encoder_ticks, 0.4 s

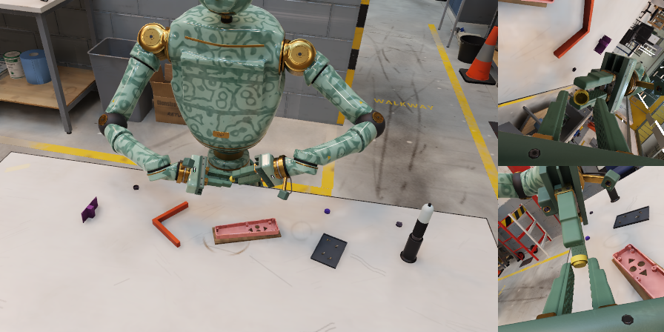R joints 49 23 -61 91 132 -61 -40, 420 78 910, -22 95 -23, 94 14 -31, 19. L joints 44 57 -53 113 132 -56 58, 418 113 925, 1 -91 -42, 34 -39 85, 32. Torso joints 297. Base. Camera 1409 266 1739, -79 -10 -61, -16 99 5
2608,2310,1358,3081,3548,1359,1598,19,2548,2701,1446,3333,3551,1412,2707,32,297,0,0,2048

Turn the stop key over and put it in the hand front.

2608,2309,1357,3081,3546,1360,1599,15,2549,2697,1443,3334,3543,1417,2711,32,297,0,0,2048
